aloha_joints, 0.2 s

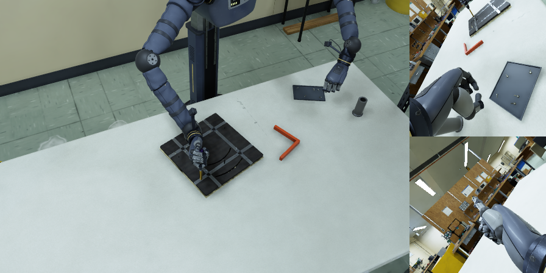R joints 47 66 -95 76 123 69 58, 593 -535 200, 97 22 13, 20 -96 18, 0, tips 65 96 80, 22 34 63, 5 30 59, -12 27 53, -28 40 71. L joints 69 44 -95 77 -66 44 118, 556 186 73, 0 0 -100, -22 97 0, 0, tips 18 -36 107, 19 -59 108, 7 -43 74, -9 -40 66, -21 -39 59. Torso joints 740. Base. Camera 1246 -1119 1369, -49 41 -77, 64 77 0
[1.206, 0.773, -1.663, 1.345, -1.147, 0.762, 2.056, 0.00, 0.018, -0.036, 0.107, 0.019, -0.059, 0.108, 0.007, -0.043, 0.074, -0.009, -0.040, 0.066, -0.021, -0.039, 0.059, 0.817, 1.143, -1.665, 1.330, 2.143, 1.210, 1.020, 0.00, 0.065, 0.096, 0.080, 0.022, 0.034, 0.063, 0.005, 0.030, 0.059, -0.012, 0.027, 0.053, -0.028, 0.040, 0.071, 0.740, 0.000, 0.000, 0.000]

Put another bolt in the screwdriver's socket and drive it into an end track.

[1.208, 0.771, -1.663, 1.344, -1.148, 0.763, 2.058, 0.01, 0.018, -0.035, 0.107, 0.018, -0.059, 0.108, 0.007, -0.043, 0.075, -0.010, -0.040, 0.066, -0.021, -0.039, 0.060, 0.828, 1.134, -1.686, 1.317, 2.149, 1.212, 1.026, 0.00, 0.064, 0.096, 0.080, 0.021, 0.034, 0.062, 0.005, 0.032, 0.059, -0.011, 0.028, 0.051, -0.028, 0.040, 0.069, 0.740, 0.000, 0.000, 0.000]
